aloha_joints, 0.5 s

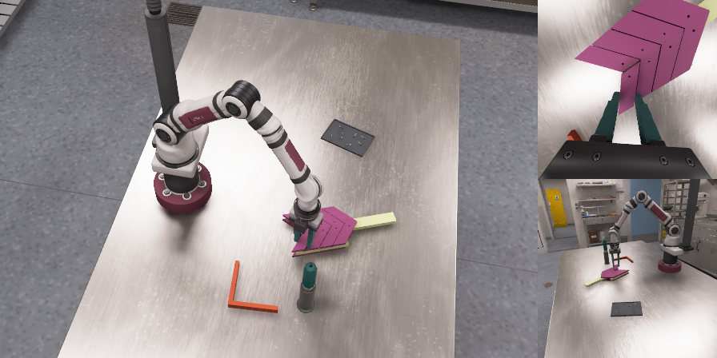R joints 19 40 104 -11 41 78, 382 -130 47, 0 0 -100, 96 -30 0, 27. Camera 445 -1022 1514, -11 59 -80, 98 19 1
[0.326, 0.701, 1.819, -0.194, 0.722, 1.366, 0.34]

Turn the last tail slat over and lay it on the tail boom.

[0.322, 0.712, 1.816, -0.190, 0.713, 1.373, 0.28]
